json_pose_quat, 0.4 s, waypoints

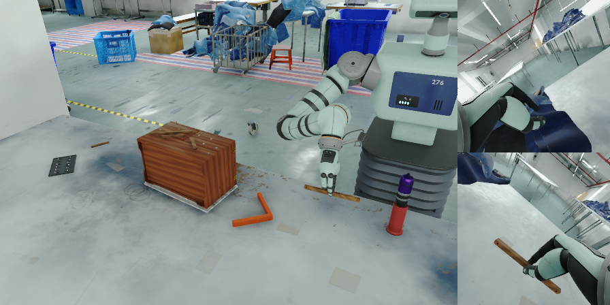R 535 -153 177, 0 14 -99, 100 0 0, 0, tips 13 32 105, 14 46 105, 6 38 53. L 605 400 316, 30 -24 -92, -95 -7 -29, 6, tips 13 -26 104, 13 -52 105, 5 -36 62. Base. Camera 1343 22 750, -74 -46 -49, -51 86 -4
{"right": {"position": [0.535, -0.153, 0.177], "rotation": [0.049, -0.704, -0.707, -0.052], "gripper": 0.000, "thumb": [0.013, 0.032, 0.105], "index": [0.014, 0.046, 0.105], "middle": [0.006, 0.038, 0.053]}, "left": {"position": [0.605, 0.400, 0.316], "rotation": [0.019, -0.706, 0.680, -0.196], "gripper": 0.006, "thumb": [0.013, -0.026, 0.104], "index": [0.013, -0.052, 0.105], "middle": [0.005, -0.036, 0.062]}, "base": [0.000, 0.000, 0.000]}

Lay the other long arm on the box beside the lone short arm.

{"right": {"position": [0.509, -0.286, 0.247], "rotation": [0.038, -0.832, -0.551, -0.056], "thumb": [0.014, 0.044, 0.100], "index": [0.016, 0.035, 0.101], "middle": [0.006, 0.038, 0.052]}, "left": {"rotation": [0.019, -0.706, 0.680, -0.195], "index": [0.013, -0.052, 0.106]}, "base": [0.000, -0.001, 0.000]}
